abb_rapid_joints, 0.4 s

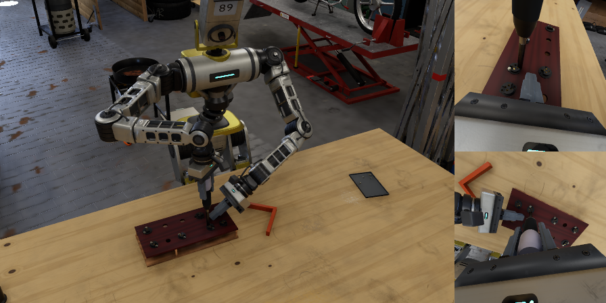R joints 81 51 -81 105 -95 91 17, 447 -214 952, 3 5 -100, 59 -81 -2, 34. L joints 45 7 -73 75 -100 38 -44, 418 -182 818, 3 -84 -55, -100 -4 0, 0. Torso joints 418. Base. Camera 1428 -606 1794, -76 36 -55, 42 91 0
T_ROB_R: MoveAbsJ [81.1,51.1,-80.5,104.9,-94.5,90.7,16.8], vmax, fine, tool0;
T_ROB_R: g_MoveTo 34.0;
T_ROB_L: MoveAbsJ [44.7,7.0,-72.6,75.2,-100.1,38.0,-44.3], vmax, fine, tool0;
T_ROB_L: g_MoveTo 0.0;
Set_torso [418.0];
Set_base [0.0,0.0,0.0];

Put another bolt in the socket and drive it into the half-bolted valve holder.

T_ROB_R: MoveAbsJ [81.0,52.2,-80.5,108.0,-96.1,90.4,22.8], vmax, fine, tool0;
T_ROB_R: g_MoveTo 0.0;
T_ROB_L: MoveAbsJ [44.0,6.6,-73.7,73.4,-100.9,38.1,-44.7], vmax, fine, tool0;
T_ROB_L: g_MoveTo 0.3;
Set_torso [424.5];
Set_base [0.2,0.0,0.0];
